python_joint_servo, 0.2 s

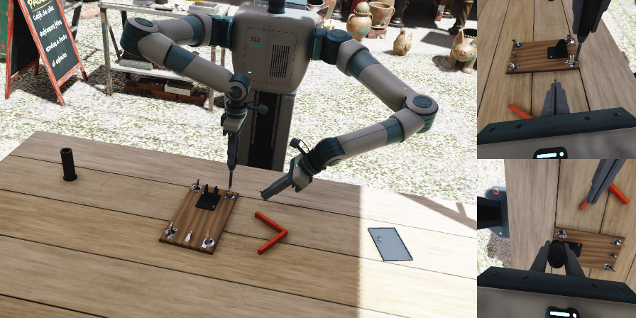R joints 103 22 -110 115 -86 71 5, 505 -47 157, 0 1 -100, 100 -6 0, 33. L joints 78 44 -95 101 107 -46 135, 593 86 100, -1 -65 -76, -100 -1 2, 2. Torso joints 688. Base. Camera 1760 149 982, -83 -12 -54, -19 98 8
right.servo_j([1.791, 0.380, -1.917, 2.013, -1.499, 1.238, 0.080])
right.gripper.move(0.033)
left.servo_j([1.361, 0.774, -1.659, 1.765, 1.875, -0.811, 2.360])
left.gripper.move(0.002)
torso.move(0.688)
base.move(0.000, 0.000, 0.000)

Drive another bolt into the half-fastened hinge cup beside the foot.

right.servo_j([1.783, 0.381, -1.921, 2.013, -1.507, 1.231, 0.081])
right.gripper.move(0.023)
left.servo_j([1.348, 0.768, -1.648, 1.767, 1.872, -0.791, 2.340])
left.gripper.move(0.000)
